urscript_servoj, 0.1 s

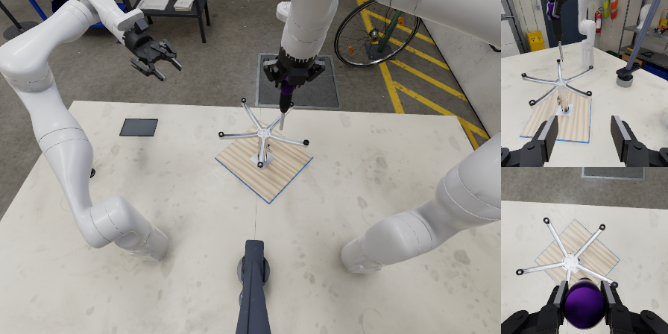R joints 21 4 -32 87 19 76 129, 387 -64 1179, 37 3 -93, 6 -100 -1, 36. L joints -37 70 -74 48 -3 115 98, 515 289 1101, -53 -76 -37, -82 57 0, 58. Camera -93 4 1570, 51 3 -86, 6 -100 0
servoj([0.3593, 0.0707, -0.5617, 1.5116, 0.3289, 1.3207, 2.2447]) # right
rq_move(147) # right
servoj([-0.6430, 1.2176, -1.2887, 0.8314, -0.0441, 2.0099, 1.7102]) # left
rq_move(80) # left

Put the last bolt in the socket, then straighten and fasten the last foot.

servoj([0.2791, -0.0399, -0.5060, 1.6159, 0.2477, 1.2851, 2.3614]) # right
rq_move(175) # right
